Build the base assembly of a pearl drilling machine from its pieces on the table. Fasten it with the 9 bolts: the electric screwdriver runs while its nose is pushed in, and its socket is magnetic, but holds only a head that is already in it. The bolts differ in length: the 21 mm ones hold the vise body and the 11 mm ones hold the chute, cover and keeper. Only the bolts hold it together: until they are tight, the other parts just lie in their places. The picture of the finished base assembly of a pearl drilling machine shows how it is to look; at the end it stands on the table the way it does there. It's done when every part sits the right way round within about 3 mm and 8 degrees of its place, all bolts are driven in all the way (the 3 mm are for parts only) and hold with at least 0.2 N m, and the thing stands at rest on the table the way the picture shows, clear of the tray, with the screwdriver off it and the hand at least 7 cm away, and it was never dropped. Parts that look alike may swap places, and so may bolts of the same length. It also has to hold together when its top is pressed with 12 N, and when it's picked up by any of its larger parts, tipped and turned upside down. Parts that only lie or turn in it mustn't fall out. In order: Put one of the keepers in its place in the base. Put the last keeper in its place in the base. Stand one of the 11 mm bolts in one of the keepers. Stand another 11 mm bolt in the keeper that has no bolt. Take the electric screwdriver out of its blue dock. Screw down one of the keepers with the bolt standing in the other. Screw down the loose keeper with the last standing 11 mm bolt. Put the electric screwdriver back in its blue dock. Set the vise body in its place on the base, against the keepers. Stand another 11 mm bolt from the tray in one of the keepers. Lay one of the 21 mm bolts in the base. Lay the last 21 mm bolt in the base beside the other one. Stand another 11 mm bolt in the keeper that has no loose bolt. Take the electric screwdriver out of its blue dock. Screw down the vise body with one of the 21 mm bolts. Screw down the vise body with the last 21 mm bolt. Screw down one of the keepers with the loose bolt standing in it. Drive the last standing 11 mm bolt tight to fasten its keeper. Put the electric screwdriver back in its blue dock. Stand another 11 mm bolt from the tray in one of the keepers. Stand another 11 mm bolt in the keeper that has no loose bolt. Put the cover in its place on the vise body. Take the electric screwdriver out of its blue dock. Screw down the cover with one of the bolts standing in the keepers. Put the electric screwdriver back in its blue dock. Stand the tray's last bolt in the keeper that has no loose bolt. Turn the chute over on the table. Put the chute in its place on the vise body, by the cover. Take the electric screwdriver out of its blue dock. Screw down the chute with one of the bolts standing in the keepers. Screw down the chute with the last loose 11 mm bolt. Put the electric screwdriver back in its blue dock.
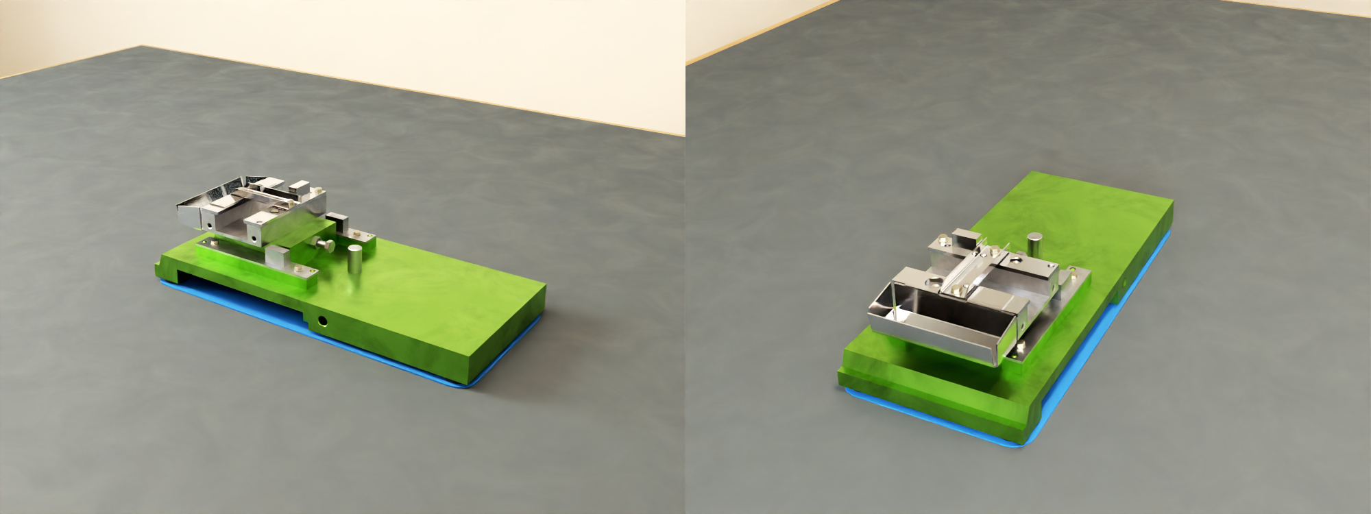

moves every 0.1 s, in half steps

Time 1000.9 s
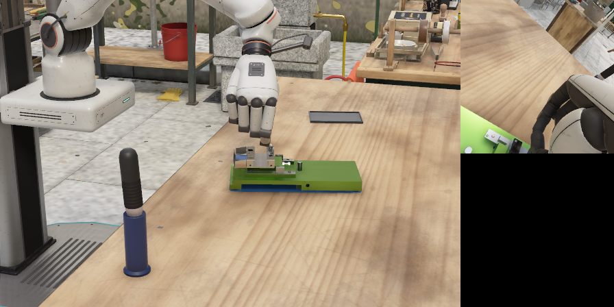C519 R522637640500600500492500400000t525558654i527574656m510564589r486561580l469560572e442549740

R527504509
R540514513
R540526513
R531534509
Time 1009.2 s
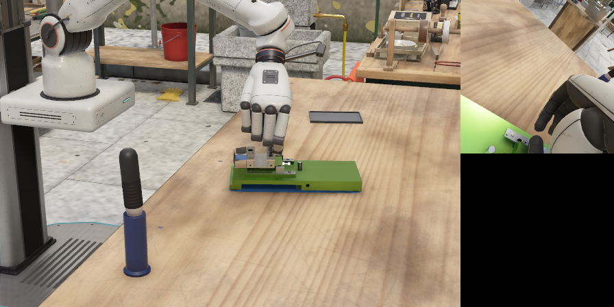C519 R529641643499600500491500400000t524551654i525582657m509561605r486557594l469555585e447554739

R472472495
R474480494
R484488496
hold
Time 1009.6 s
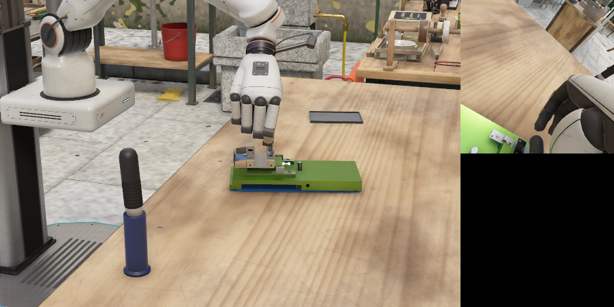C519 R524637641500600500491500400000t524551654i526583656m509562605r486557594l469555585e444550740

hold
hold
hold
hold
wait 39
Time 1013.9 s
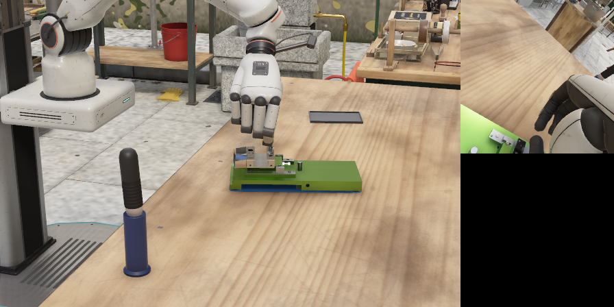C519 R524637641499600500491500400000t524551654i526583656m509562605r486557594l469555585e444551740

B502498500
B508492500
B517483500
B526473500
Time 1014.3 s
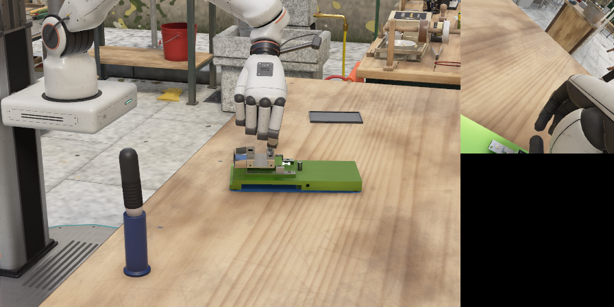C519 R528637635499600500491500400000t524551654i526583656m509562605r486557594l469555585e446551735

B533466500
R498500499 B539461500
B543457501
B544456501
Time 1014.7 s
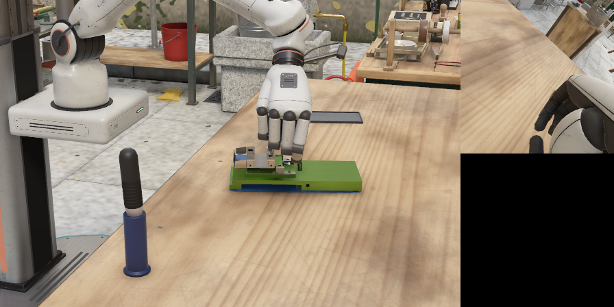C519 R539637613499600500491500400000t524551654i526583656m509562605r486557594l469555585e457551714

B543456500
B541458500
B537463500
B531469500
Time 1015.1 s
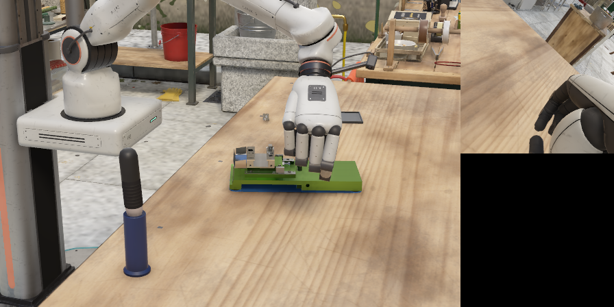C519 R550637591499600501491500400000t524551654i526583656m509562605r486557594l469555585e468550692

B524476500
B515484500
B507493500
hold
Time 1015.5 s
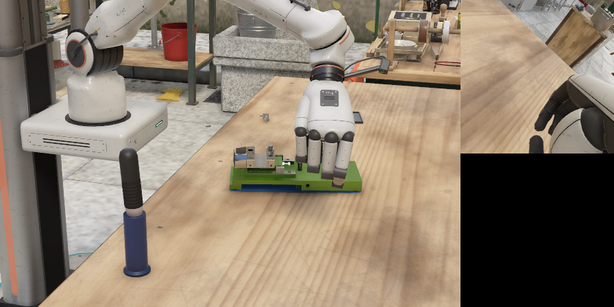C519 R554637584499600501491501400000t524551654i526583656m509562605r486557594l469555585e473550683

hold
hold
hold
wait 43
R498498504t500498500i499502500
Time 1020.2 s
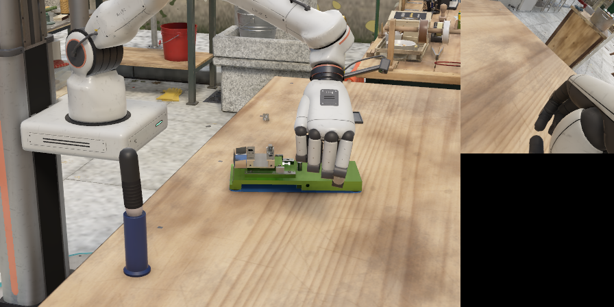C519 R554637585499600500491500400000t524551654i526583656m509562605r486557594l469555585e473550683

R511492524499494502500t500492500i499507500
R528486551497486503500t500491500i499508500
R539484577493474506500
R539488592490464509500
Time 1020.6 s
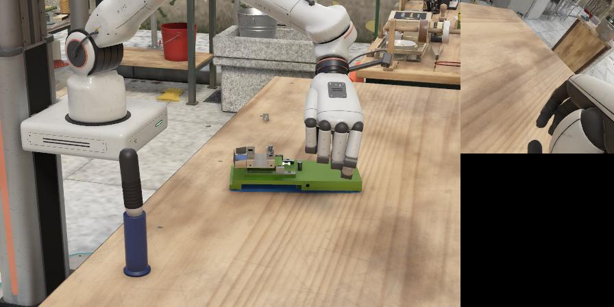C519 R559635594497600498502498400013t524543654i525591656m509562605r486557594l469555585e473546688

R542490602487454510500
R541492604485448509500
R536496604485446509500
R532498605486444507500
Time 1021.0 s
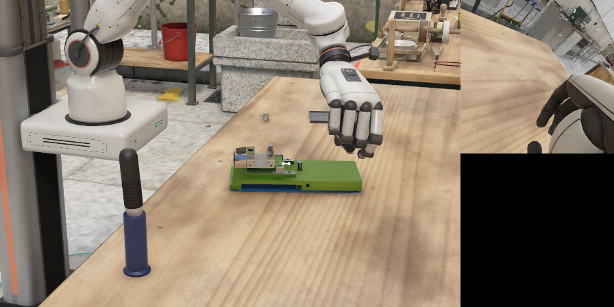C519 R568634615492598484539488409014t524541654i525591656m509562605r486557594l469555585e470536700

R526498604487444505500
R519498604489442506500
R516500607490440504500
R513502603490442502500
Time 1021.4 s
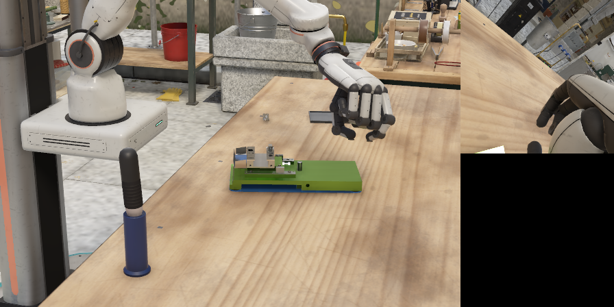C519 R574634638497595470575482436014t524542654i525591656m509562605r486557594l469555585e462528709

R510502604493440501500
R506498604495440502500
R500496604495442502500
R497496605495440502500
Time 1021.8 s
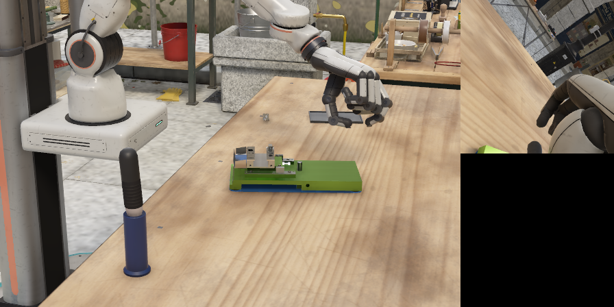C519 R577633661510593465595481477014t524542654i525591656m509562605r486557594l469555585e454523715

R494502597497444501500
R491506588500450500500
R487512583501452503500
R484508589498446504500
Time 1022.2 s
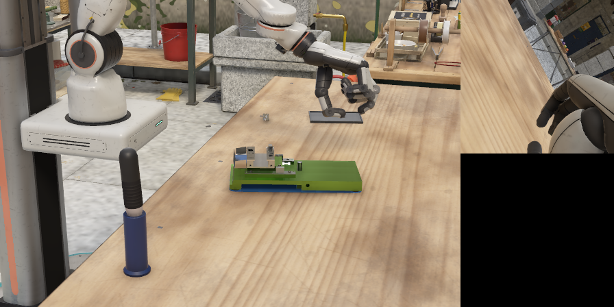C519 R577633682522592467597483516014t524542654i525591656m509562605r486557594l469555585e449520718

R479508597498440504500
R475500600500438504500
R471500601500438506500
R471502594499436508500
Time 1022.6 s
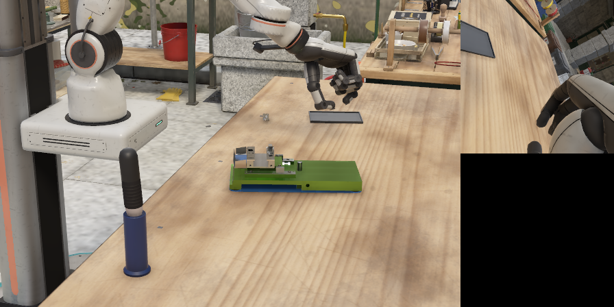C519 R573634702531592475583486554014t524542654i525591656m509562605r486557594l469555585e446519720

R472504588499436508500
R470506583499436508500
R466508581496438509500
R464506580495438511500
